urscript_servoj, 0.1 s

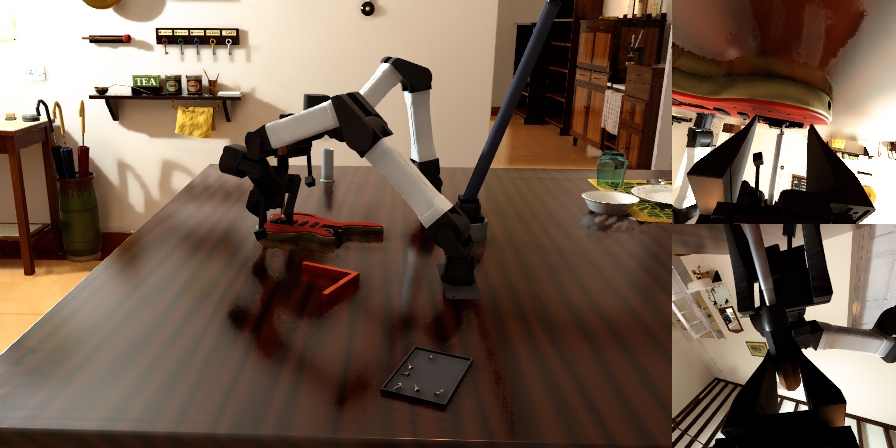R joints 18 9 127 -48 41 3, 457 -34 952, 39 92 2, -92 39 2, 27. L joints 24 46 65 59 41 -77, 466 12 797, -20 -73 -65, 96 -26 0, 66. Camera 263 1599 1262, 4 -96 -28, -100 -4 1
servoj([0.3135, 0.1601, 2.2209, -0.8454, 0.7104, 0.0449]) # right
rq_move(162) # right
servoj([0.4162, 0.8044, 1.1416, 1.0240, 0.7229, -1.3461]) # left
rq_move(32) # left

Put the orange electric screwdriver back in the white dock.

rq_move(199) # right
rq_move(31) # left
